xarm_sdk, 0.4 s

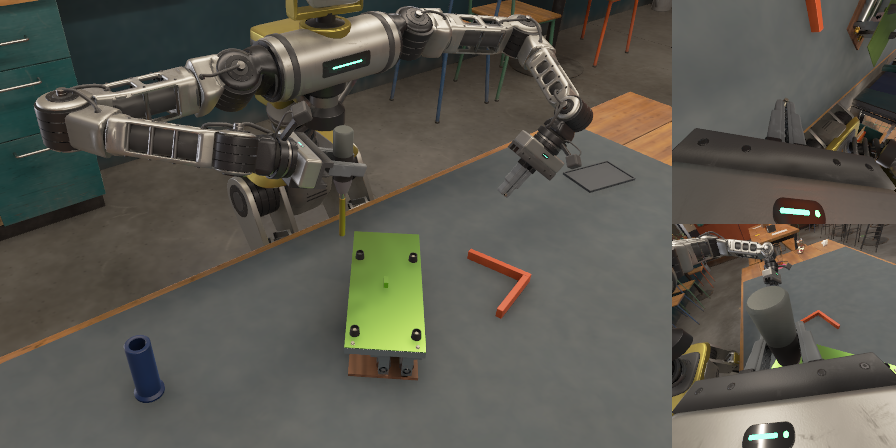R 330 -161 284, 17 93 -34, 98 -18 0, 33. L 349 261 80, -20 -61 -77, -41 -66 63, 2. Base. Camera 998 -710 785, -64 50 -59, 61 79 1
right.set_servo_cartesian([330.0, -160.7, 283.5, -179.5, -70.4, 79.3])
right.set_gripper_position(255)
left.set_servo_cartesian([349.0, 260.5, 80.4, 140.9, -6.9, -26.3])
left.set_gripper_position(13)
base.move(0.0, 0.0, 0.0)

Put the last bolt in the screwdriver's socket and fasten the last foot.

right.set_servo_cartesian([329.9, -160.8, 284.1, -179.6, -70.4, 79.4])
right.set_gripper_position(178)
left.set_servo_cartesian([346.6, 159.4, 90.1, 135.7, -23.5, -38.6])
left.set_gripper_position(0)
base.move(-0.1, 0.0, 0.0)
